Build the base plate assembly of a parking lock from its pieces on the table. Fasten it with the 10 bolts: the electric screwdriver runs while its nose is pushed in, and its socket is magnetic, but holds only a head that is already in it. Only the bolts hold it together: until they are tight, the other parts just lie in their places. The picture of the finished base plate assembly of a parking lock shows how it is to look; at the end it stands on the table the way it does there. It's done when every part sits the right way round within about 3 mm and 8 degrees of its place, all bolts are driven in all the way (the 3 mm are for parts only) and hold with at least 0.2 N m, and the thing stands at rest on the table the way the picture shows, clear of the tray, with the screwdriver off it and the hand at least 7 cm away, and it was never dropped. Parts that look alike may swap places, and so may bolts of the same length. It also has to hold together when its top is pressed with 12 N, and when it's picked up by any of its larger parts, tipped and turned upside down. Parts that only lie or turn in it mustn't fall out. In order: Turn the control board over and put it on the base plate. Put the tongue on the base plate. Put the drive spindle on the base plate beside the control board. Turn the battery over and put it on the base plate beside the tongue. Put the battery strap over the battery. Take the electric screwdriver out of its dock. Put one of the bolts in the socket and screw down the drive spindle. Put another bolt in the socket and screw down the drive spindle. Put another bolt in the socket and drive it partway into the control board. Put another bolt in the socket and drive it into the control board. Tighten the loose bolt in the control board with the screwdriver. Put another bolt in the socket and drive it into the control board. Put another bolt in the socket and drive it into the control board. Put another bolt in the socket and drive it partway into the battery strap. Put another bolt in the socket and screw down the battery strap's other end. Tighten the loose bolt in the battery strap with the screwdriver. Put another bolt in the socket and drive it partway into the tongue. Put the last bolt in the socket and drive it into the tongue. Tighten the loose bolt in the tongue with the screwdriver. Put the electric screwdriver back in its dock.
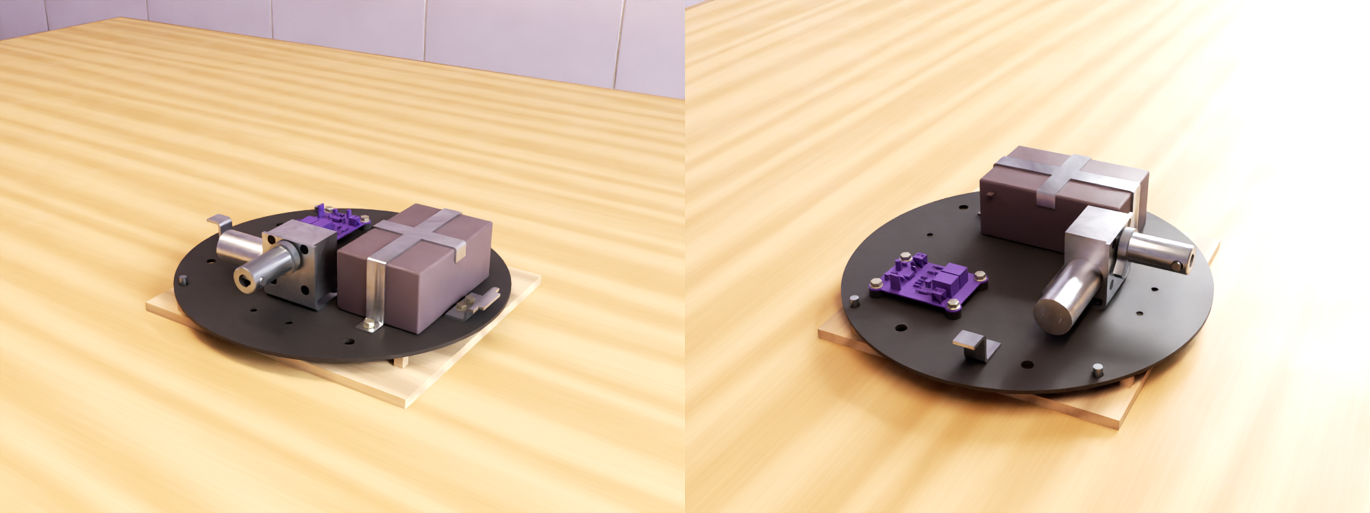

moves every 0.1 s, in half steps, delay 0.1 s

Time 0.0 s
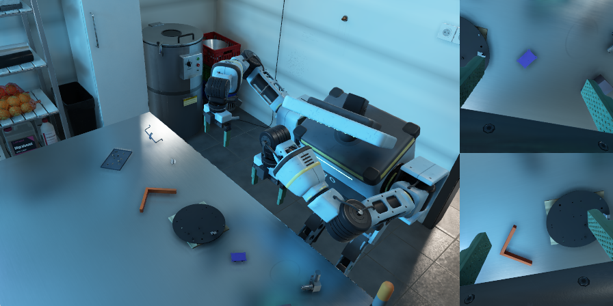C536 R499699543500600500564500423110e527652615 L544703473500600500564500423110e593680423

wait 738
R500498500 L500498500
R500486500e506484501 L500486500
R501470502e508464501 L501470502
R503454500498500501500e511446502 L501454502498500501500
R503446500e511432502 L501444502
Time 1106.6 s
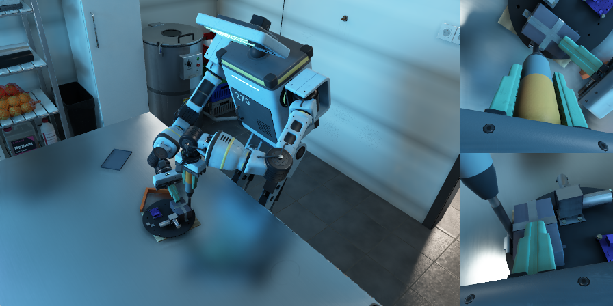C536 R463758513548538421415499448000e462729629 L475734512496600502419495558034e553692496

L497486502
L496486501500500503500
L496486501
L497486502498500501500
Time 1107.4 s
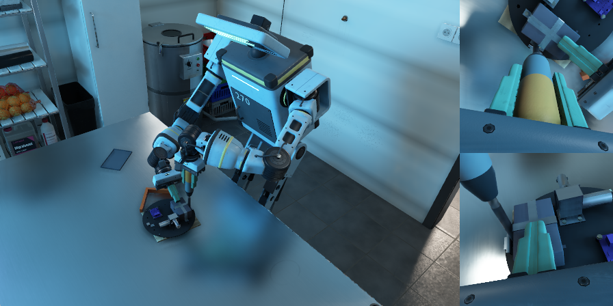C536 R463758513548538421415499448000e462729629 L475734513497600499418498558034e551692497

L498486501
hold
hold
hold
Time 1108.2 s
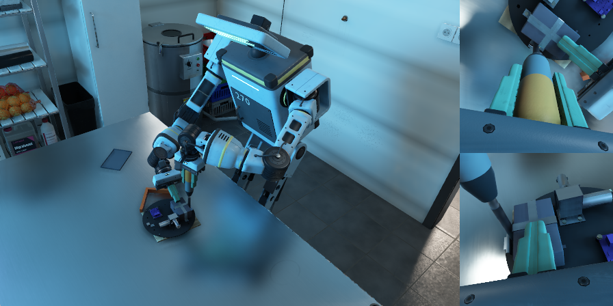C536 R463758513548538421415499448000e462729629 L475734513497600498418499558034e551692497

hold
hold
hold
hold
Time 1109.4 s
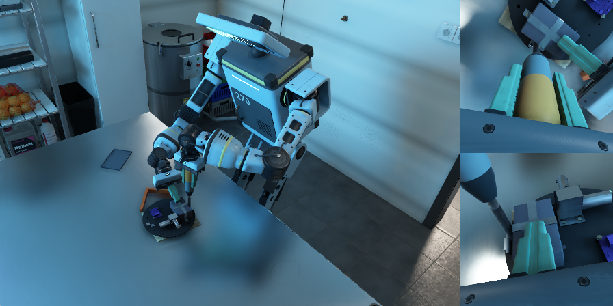C536 R463758513548537421415498448000e462729629 L475734513497600498418499558034e551692497

R500554510
hold
hold
hold
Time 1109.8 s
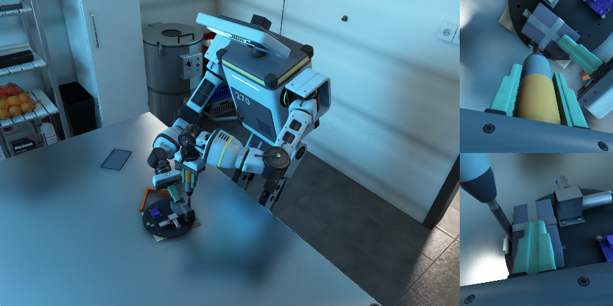C536 R463758513548537420415498448000e462729629 L475734513497600498418499558034e551692497

hold
Re519510496
hold
hold
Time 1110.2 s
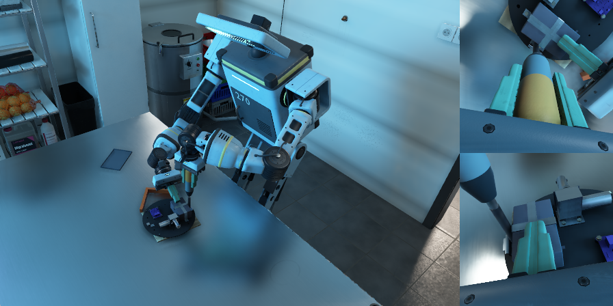C536 R463758513548537420415498448000e463730628 L475734513497600498418499558034e551692497

L497484500
L497482500
L497480500
L497478500
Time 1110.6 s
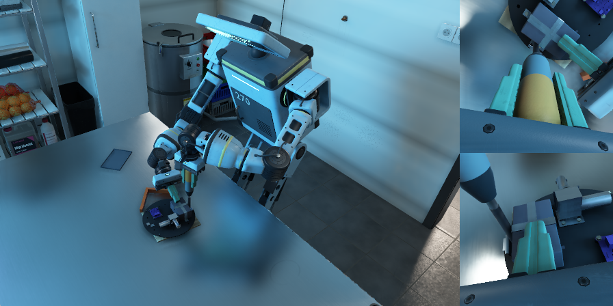C536 R463758513548536420415498448000e464731628 L475734513497600498418499558034e551692497

L500476500500500503500
hold
L497474502498500501500
L494474505496500498500
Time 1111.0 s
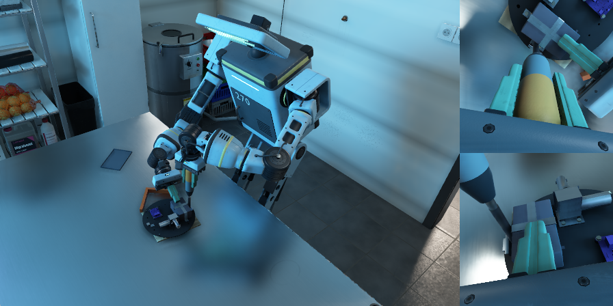C536 R463758513548536420415499448000e464731628 L475734514497600498418499558034e551692497

L494474502
L495474496502500499500
L497474492506500501500
L503474490506500505500
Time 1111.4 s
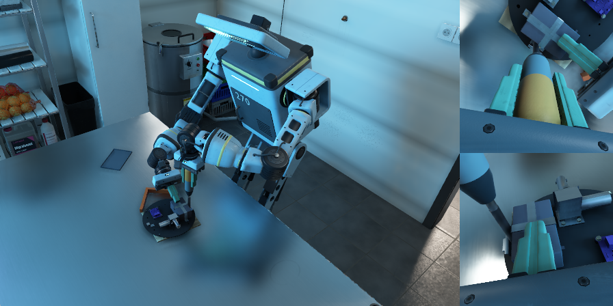C536 R463758513548536420415499448000e464731628 L475734514498600497418500558034e550691497

L504474492505500506500
L504474495504500505500
L500474500500500503500
L499474506496500501500
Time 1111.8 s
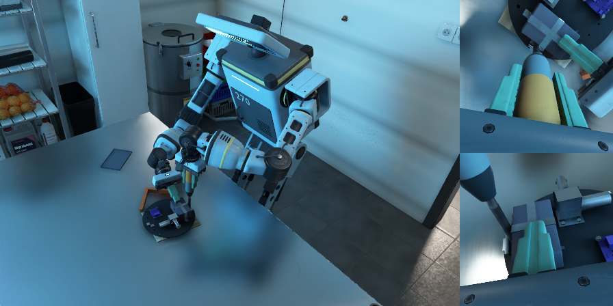C536 R463758513548536420415499448000e464731628 L475734513496600500419497558034e552692496

L495474506494500499500
L492474506495500496500
L491474502
L495474496502500499500
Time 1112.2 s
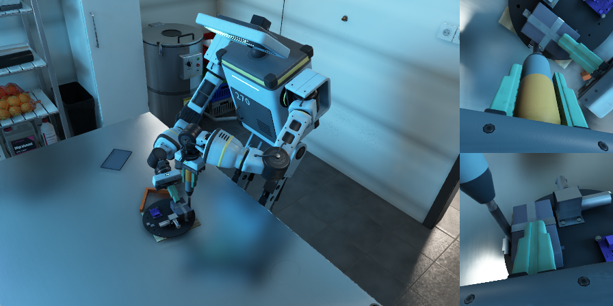C536 R463758513548536420415499448000e464731628 L475734514497600497419500558034e550692497

L498474494506500501500
L501472492506500505500
L504472492505500506500
L504472495504498505500
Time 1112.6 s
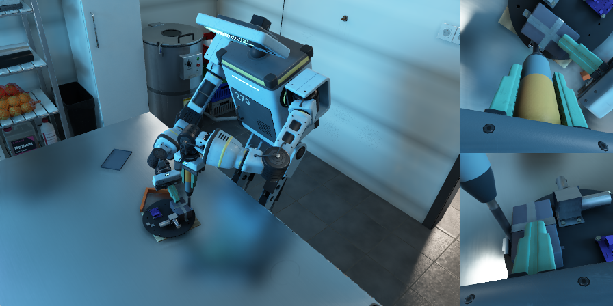C536 R463758513548536420415498448000e464731628 L475734513498600499419499558034e551692497

L500472500500498503500
L498472507496500501500
L496472508494500499500
L492472506495500496500
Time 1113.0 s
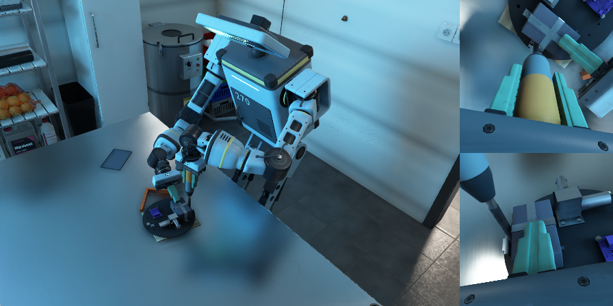C536 R463758513548536420415499448000e464731628 L475734513496600498419498558034e552692497

L492474503
L494474499502500499500
L498474494506500501500
L500474490508500504500
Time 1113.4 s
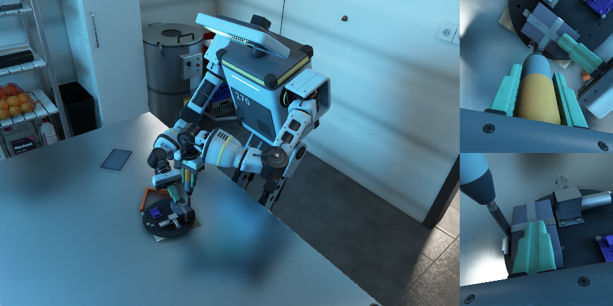C536 R463758513548536420415498448000e464731628 L475734514498600497419501558034e549692497

L503474490508500507500
L502474496
L498474501500500503500
L495474504497498500500
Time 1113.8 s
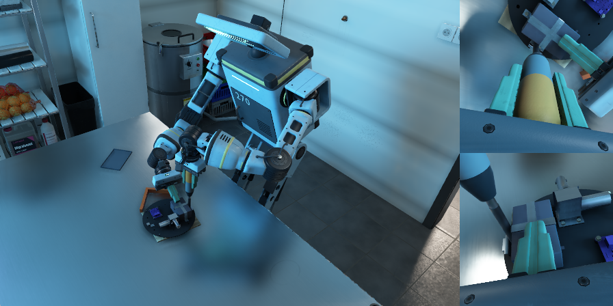C536 R463758513548536420415498448000e464731628 L475734513496600500419497558034e552692497

hold
L496474501
L497474500
hold
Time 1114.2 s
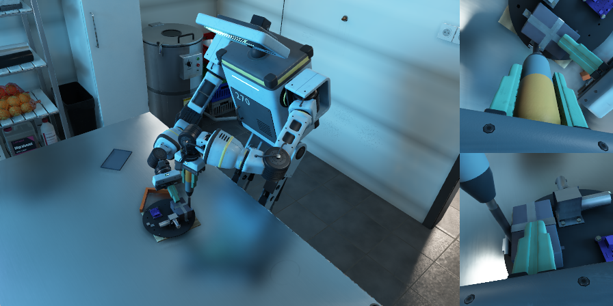C536 R463758513548536420415498448000e464731628 L475734513497600498418498558034e551692497

hold
hold
hold
hold
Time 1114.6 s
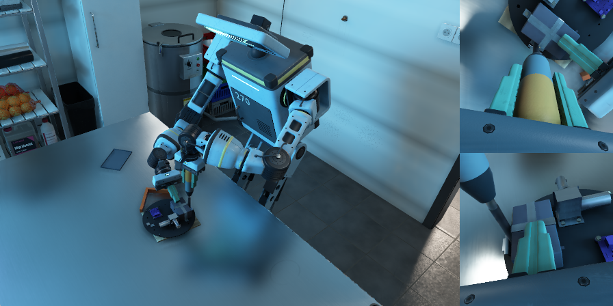C536 R463758513548536420415498448000e464731628 L475734513497600498418499558034e551692497

hold
hold
hold
hold
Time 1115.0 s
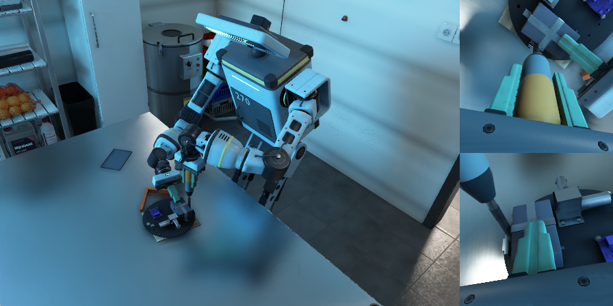C536 R463758513548536420415498448000e464731628 L475734513497600498418499558034e551692497

hold
hold
hold
hold
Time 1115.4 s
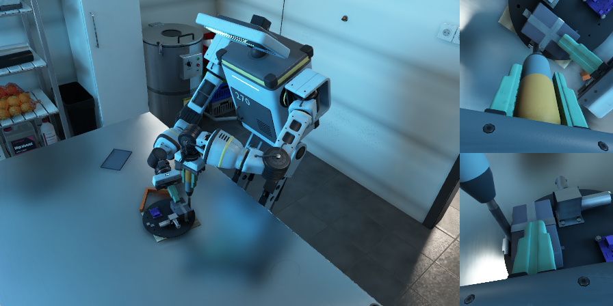C536 R463758513548536420415498448000e464731628 L475734513497600498418499558034e551692497

hold
hold
hold
hold
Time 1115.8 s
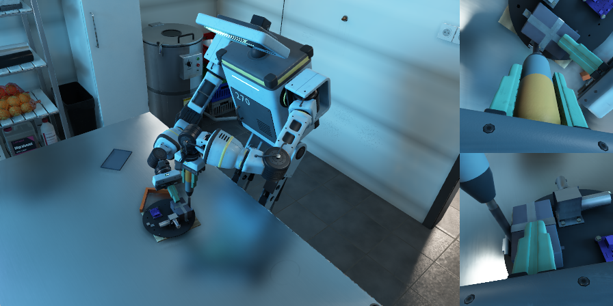C536 R463758513548536420415498448000e464731628 L475734513497600498418499558034e551692497

hold
hold
hold
hold
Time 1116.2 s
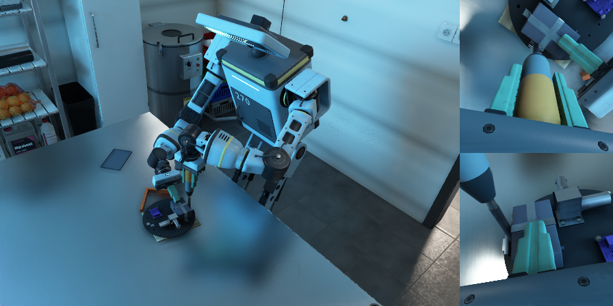C536 R463758513548536420415498448000e464731628 L475734513497600498418499558034e551692497

hold
hold
hold
hold
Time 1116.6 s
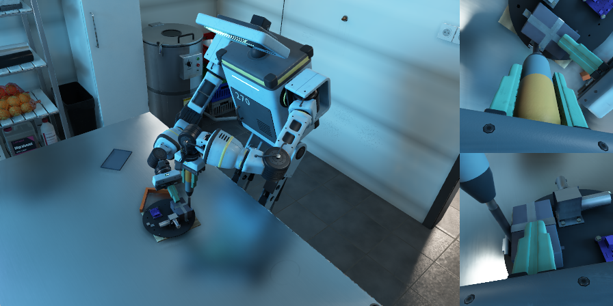C536 R463758513548536420415498448000e464731628 L475734513497600498418499558034e551692497

hold
hold
hold
hold
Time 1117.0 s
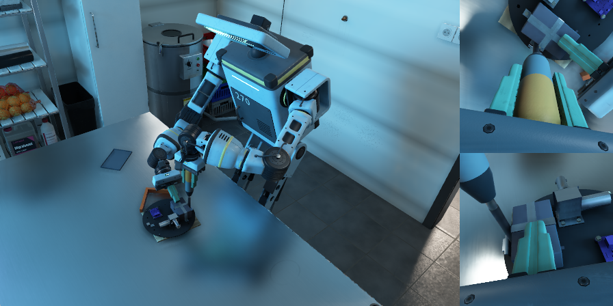C536 R463758513548536420415498448000e464731628 L475734513497600498418499558034e551692497

hold
hold
hold
hold
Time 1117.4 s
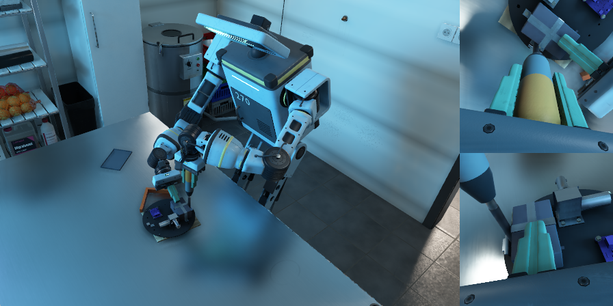C536 R463758513548536420415498448000e464731628 L475734513497600498418499558034e551692497

hold
hold
hold
hold
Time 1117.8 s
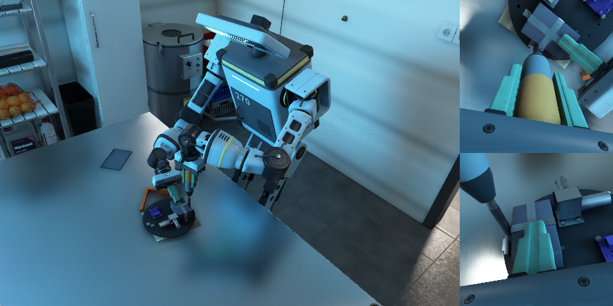C536 R463758513548536420415498448000e464731628 L475734513497600498418499558034e551692497

hold
hold
hold
hold
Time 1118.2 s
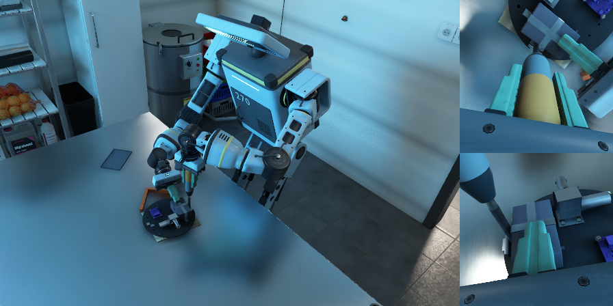C536 R463758513548536420415498448000e464731628 L475734513497600498418499558034e551692497

hold
hold
hold
hold
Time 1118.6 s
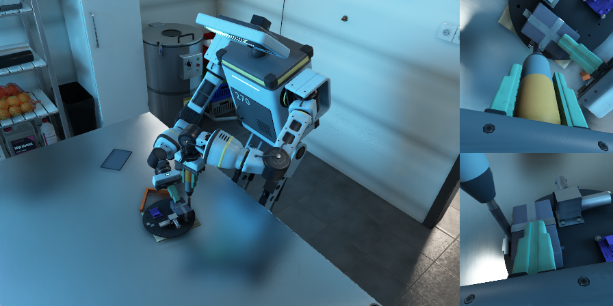C536 R463758513548536420415498448000e464731628 L475734513497600498418499558034e551692497

L497474500501478502500
L497474500502450503500
L497474500502422503500
L496474498505402504500e492498503
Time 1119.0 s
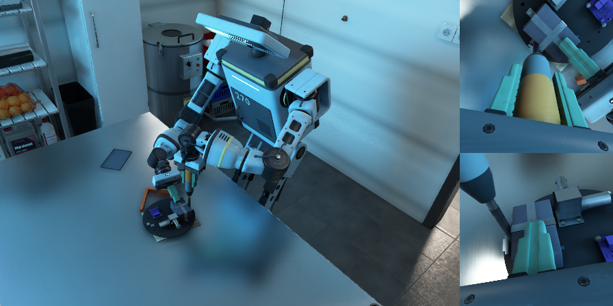C536 R463758513548536420415498448000e464731628 L475734513497600498409498542034e551693497

L496474498505392504500
L494474499504392505500
L496474501504406505500e495486496
L494474499504426505500e501462484
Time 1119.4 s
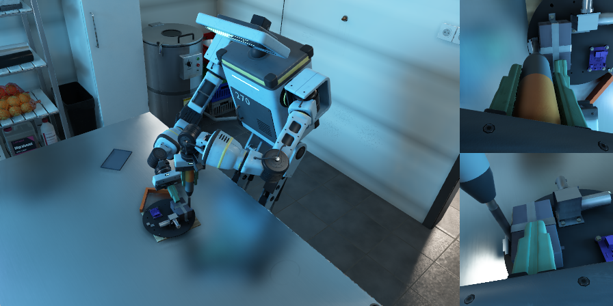C536 R463758513548536420415498448000e464730628 L475734513498600498403498477034e550696499

L496474498504456505500
Le500478493
L494474499501498504500
hold
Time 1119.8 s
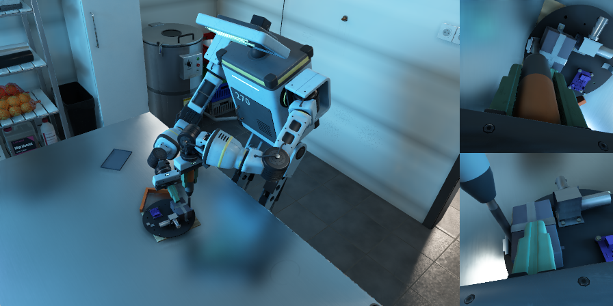C536 R463758513548536420415498448000e464731628 L475734513498600498423498436034e550692497

hold
hold
hold
hold
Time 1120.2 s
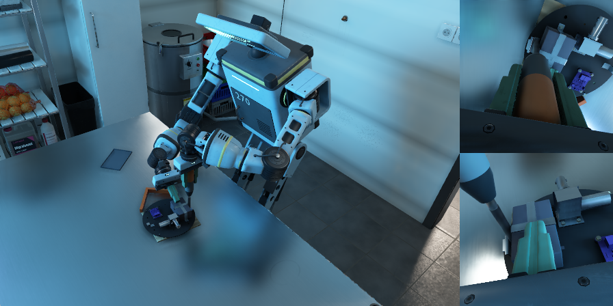C536 R463758513548536420415498448000e464731628 L475734513499600498423498436034e550692497

hold
hold
hold
hold
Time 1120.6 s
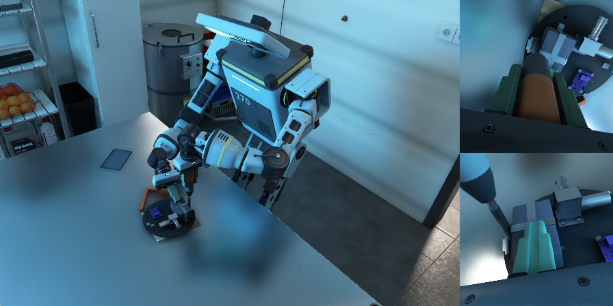C536 R463758513548536420415498448000e464731628 L475734513499600498423498436034e550692497

hold
hold
hold
hold
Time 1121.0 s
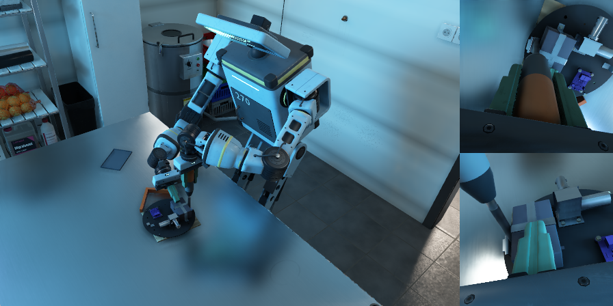C536 R463758513548536420415498448000e464731628 L475734513499600498423498436034e550692497

hold
hold
hold
hold
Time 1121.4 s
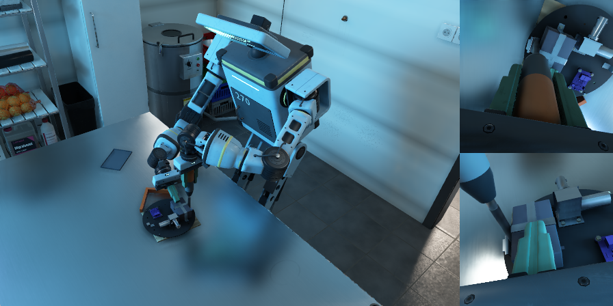C536 R463758513548536420415498448000e464731628 L475734513499600498423498436034e550692497

hold
hold
hold
hold
